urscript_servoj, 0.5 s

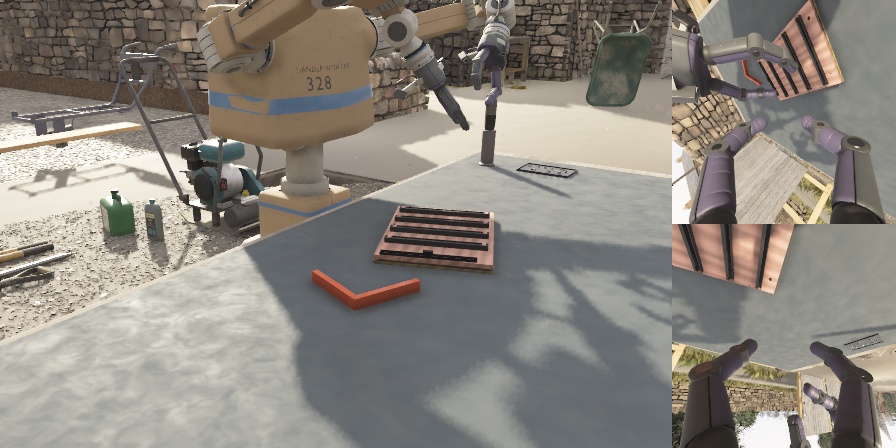R joints 119 4 -96 108 -64 -9 68, 414 36 978, 44 37 -82, -63 77 0, 62, tips 0 -40 146, 0 39 147. L joints 111 45 -89 108 -51 21 72, 438 98 1034, 19 -69 -70, 17 72 -67, 39, tips 0 28 146, 0 -28 147. Torso joints 423. Base. Camera 996 -1174 1196, -57 75 -33, 80 60 0
servoj([2.0708, 0.0625, -1.6695, 1.8820, -1.1230, -0.1588, 1.1886]) # right
rq_move(130) # right
set_thumb([0.000, -0.040, 0.146]) # right
set_index([0.000, 0.039, 0.147]) # right
servoj([1.9317, 0.7882, -1.5566, 1.8920, -0.8841, 0.3585, 1.2609]) # left
rq_move(176) # left
set_thumb([0.000, 0.028, 0.146]) # left
set_index([0.000, -0.028, 0.147]) # left
set_torso([0.423])
set_base([0.000, 0.000, 0.0000])

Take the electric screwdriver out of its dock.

rq_move(129) # right
servoj([1.9325, 0.7873, -1.5566, 1.8922, -0.8849, 0.3576, 1.2614]) # left
set_base([-0.029, 0.076, 0.0036])
